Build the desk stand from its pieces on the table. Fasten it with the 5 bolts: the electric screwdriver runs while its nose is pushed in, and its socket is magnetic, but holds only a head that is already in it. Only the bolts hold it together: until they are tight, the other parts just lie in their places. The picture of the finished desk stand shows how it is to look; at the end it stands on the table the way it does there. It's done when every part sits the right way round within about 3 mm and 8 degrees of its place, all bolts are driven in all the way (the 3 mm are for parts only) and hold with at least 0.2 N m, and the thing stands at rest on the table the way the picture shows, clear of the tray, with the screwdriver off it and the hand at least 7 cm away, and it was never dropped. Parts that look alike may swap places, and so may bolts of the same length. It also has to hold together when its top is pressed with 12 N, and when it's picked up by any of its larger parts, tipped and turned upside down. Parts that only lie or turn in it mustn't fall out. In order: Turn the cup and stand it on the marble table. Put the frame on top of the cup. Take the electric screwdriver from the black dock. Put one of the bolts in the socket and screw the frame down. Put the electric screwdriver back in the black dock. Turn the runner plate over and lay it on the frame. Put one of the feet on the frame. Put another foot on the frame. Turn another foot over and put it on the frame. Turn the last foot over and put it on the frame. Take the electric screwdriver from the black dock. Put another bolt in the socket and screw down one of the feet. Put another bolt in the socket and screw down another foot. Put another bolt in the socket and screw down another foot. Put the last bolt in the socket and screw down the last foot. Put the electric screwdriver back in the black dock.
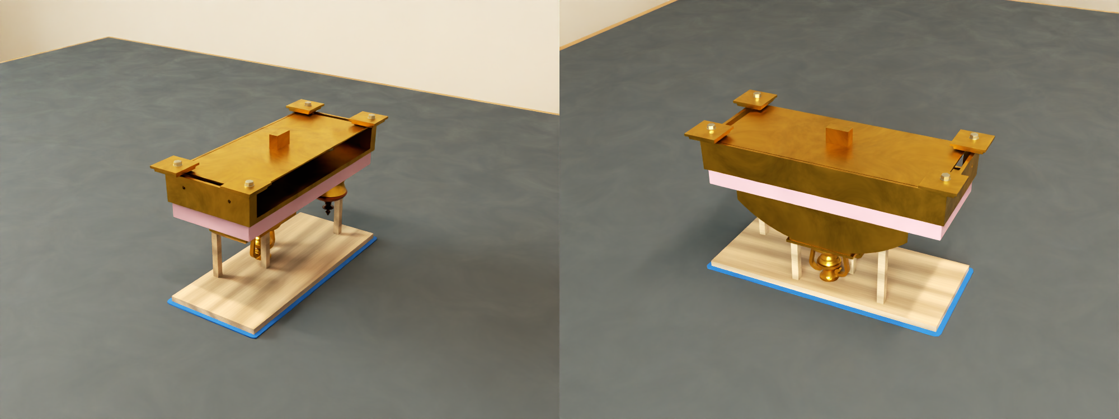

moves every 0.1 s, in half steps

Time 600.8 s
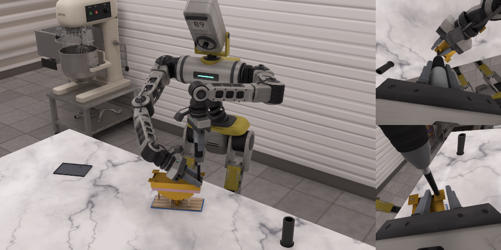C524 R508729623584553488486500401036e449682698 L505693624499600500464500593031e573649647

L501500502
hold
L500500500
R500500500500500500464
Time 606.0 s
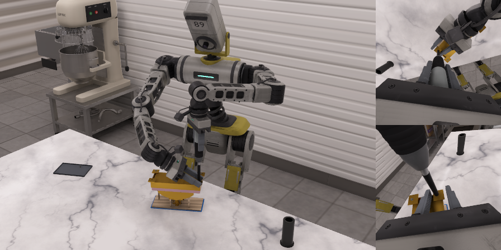C524 R508729623584553488486500401036e449682698 L505694624500600500464500593031e573649647

L497500497
L500500496
L503500497
L504500499
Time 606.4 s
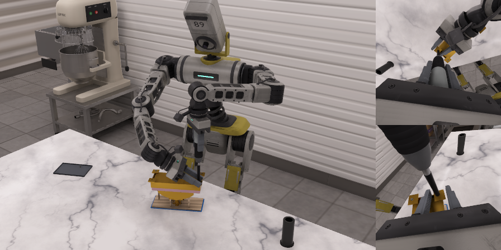C524 R508729623584553488486500401036e449682698 L505694623499600500464499593031e573649647

L503500501
R500500500500500500464
hold
L498502501
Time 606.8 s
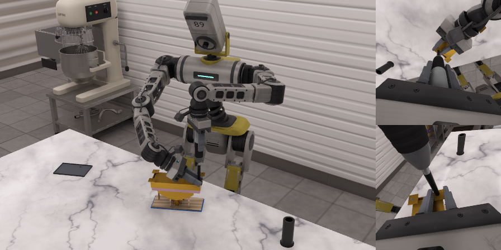C524 R508729623584553488486500401025e449682698 L506694624499600500464500593031e574649647

hold
hold
hold
hold
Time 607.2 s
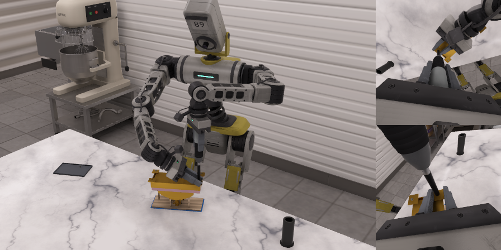C524 R508729623584553488486500401025e449682698 L505694624500600500464500593031e573649647

hold
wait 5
L500506500
L500510500
L500510500
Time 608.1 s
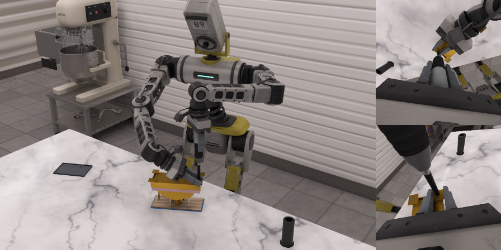C524 R508729623584553488485500401025e449682698 L505694624500600500464500593031e573649647

L500510500500500500500
L500510500
L499510498
L499512498
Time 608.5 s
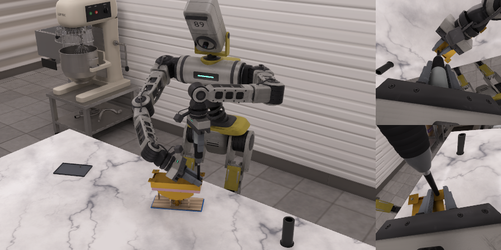C524 R507729623584553488485500401025e449682698 L505695624500600500464500593031e573649647

hold
hold
hold
hold
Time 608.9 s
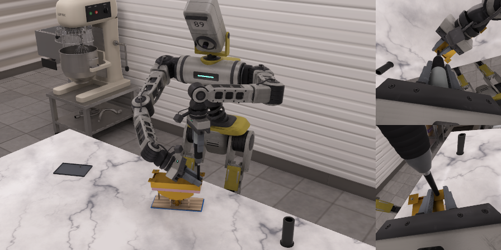C524 R507729623584553488485500401025e449682698 L505695624500600500464500593031e573650647

L502512499
hold
hold
hold
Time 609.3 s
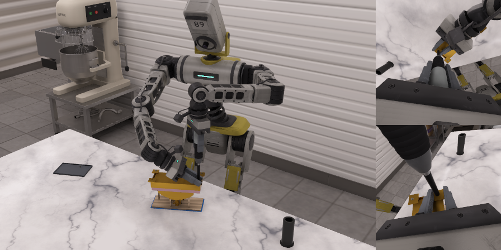C524 R507729623584553488485500401025e449682698 L505695624499600500464500593031e573650647

hold
hold
hold
hold
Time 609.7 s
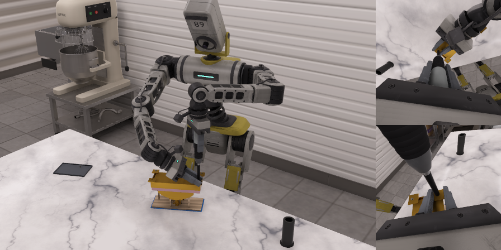C524 R507729623584553488485500401025e449682698 L505695624500600500464500593031e573650647

hold
hold
hold
hold
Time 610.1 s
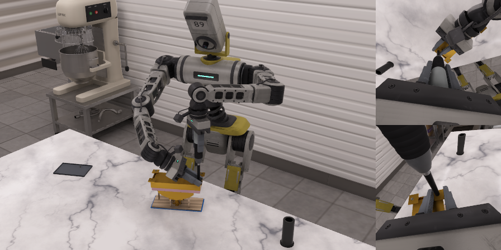C524 R507729623584553488485500401025e449682698 L505695624500600500464500593031e573650647

hold
hold
hold
L499514498
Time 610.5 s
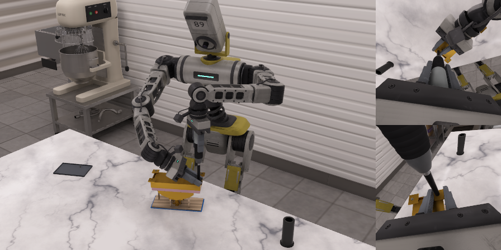C524 R507729623584553488485500401025e449682698 L505695624500600500464500593031e573650647

hold
hold
L502512499
hold
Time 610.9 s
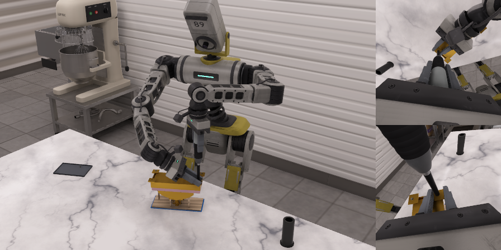C524 R507729623584553488485500401025e449682698 L505695624500600500464500593031e573650647

hold
L501514497
hold
hold
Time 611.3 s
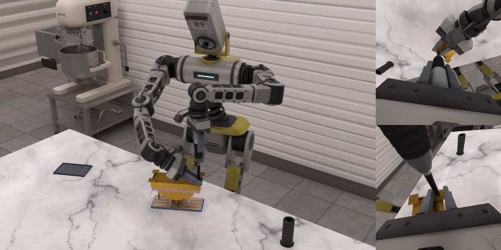C524 R508729623584553487485500401025e449682698 L505695624500600500464500593031e573650647

L500512500
hold
hold
hold
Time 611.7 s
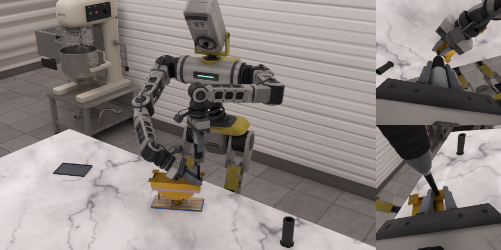C524 R507729623584553488485500401025e449682698 L505695624500600500464500593031e573650647

hold
L502514499
hold
hold
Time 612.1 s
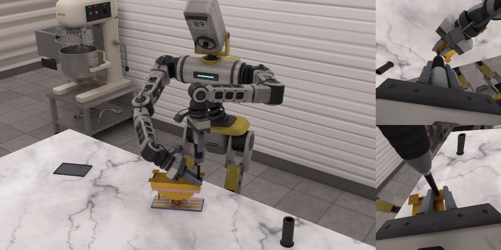C524 R507729623584553488485500401025e449682698 L505695624499600500464500593031e573650647

hold
hold
hold
Le496546495
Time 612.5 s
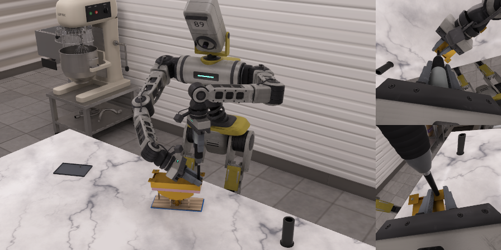C524 R507729623584553488486500401025e449682698 L505695624500600500465500594031e573650647

hold
hold
hold
R502502499500500500515 L499510498
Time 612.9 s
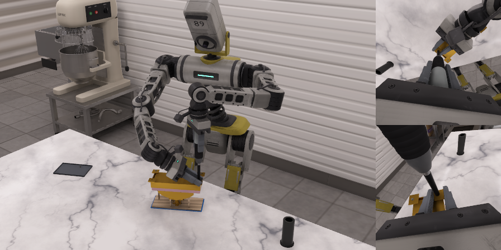C524 R508729623584553488485500401025e449682698 L505695624500600500464500593031e573655646

R501502497500500500511 L499500498
L499492498
R497500499 L501494497
L501498497
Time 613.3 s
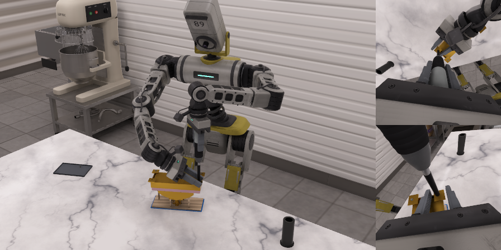C524 R508729623584553488486500401036e449682698 L505694624500600500464500593031e572654646

L504500499
R500500500 L502502499
hold
L498502501
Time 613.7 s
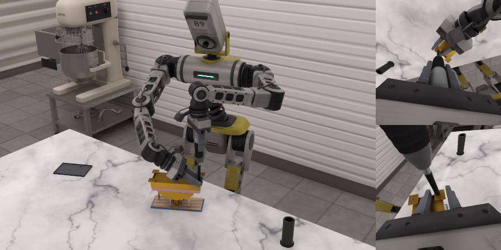C524 R508729623584553488486500401036e449682698 L506694624500600500464500593031e573654646

L499502498
hold
L503504497
hold
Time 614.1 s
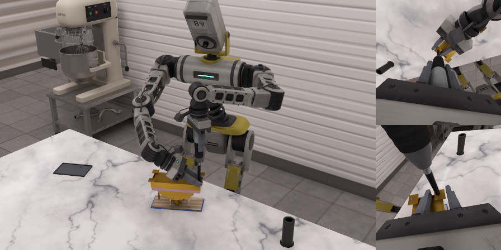C524 R508729623584553488486500401036e449682698 L506694623499600500464499593031e573654646

L504504500
hold
L501504502
L499504503
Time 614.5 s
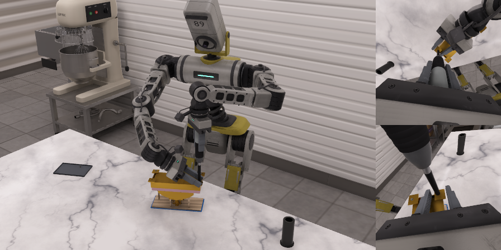C524 R508729623584553488486500401036e449682698 L506694624499600500464500593031e573654646

L497504503
R500500500500500500464 L498506501
hold
L499506498
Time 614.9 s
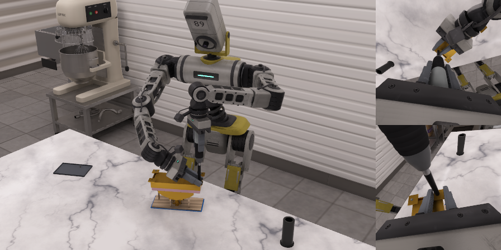C524 R508729623584553488485500401025e449682698 L506694624500600500464500593031e573654646

hold
L500506500
hold
hold
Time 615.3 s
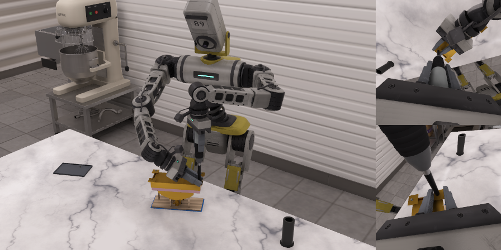C524 R508729623584553487485500401025e449682698 L506694624500600500464500593031e573654646

hold
hold
hold
hold
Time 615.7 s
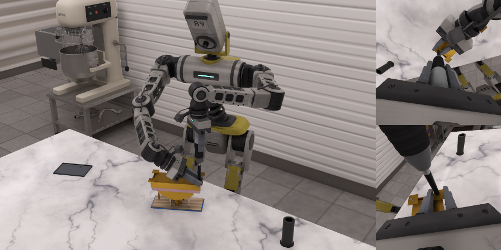C524 R508729623584553487485500401025e449682698 L506694624500600500464500593031e573654646

hold
L500508500
L500510500
L500510500
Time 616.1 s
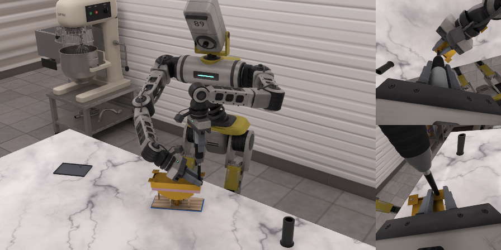C524 R508729623584553487485500401025e449682698 L506695624500600500464500593031e573655646

L500510500
L500510500
L500510500
hold
